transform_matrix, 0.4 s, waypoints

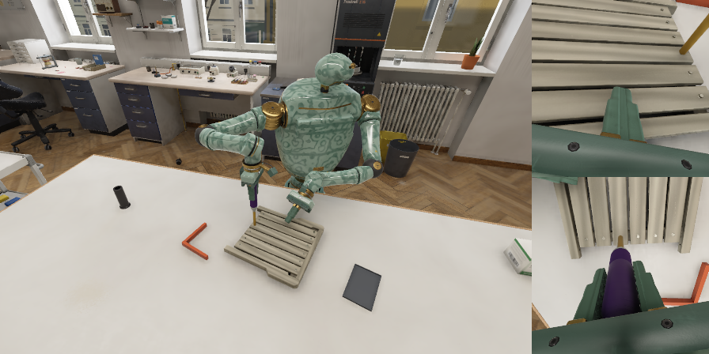R 422 -390 199, 1 1 -100, 86 -52 0, 30. L 435 -247 42, 46 -69 -56, -83 -56 0, 0. Base. Camera 1166 -516 823, -79 18 -58, 22 97 0
right matrix: 0.517 0.856 0.005 0.422 0.856 -0.517 0.011 -0.390 0.012 -0.001 -1.000 0.199; gripper: 0.030
left matrix: 0.310 -0.831 0.462 0.435 -0.468 -0.556 -0.687 -0.247 0.828 -0.003 -0.561 0.042; gripper: 0.000
base: 0.000 0.000 0.000

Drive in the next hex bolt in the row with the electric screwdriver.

right matrix: 0.517 0.856 0.002 0.422 0.856 -0.517 0.014 -0.391 0.013 -0.005 -1.000 0.194; gripper: 0.020
left matrix: 0.316 -0.831 0.458 0.436 -0.479 -0.556 -0.679 -0.247 0.819 -0.005 -0.574 0.036
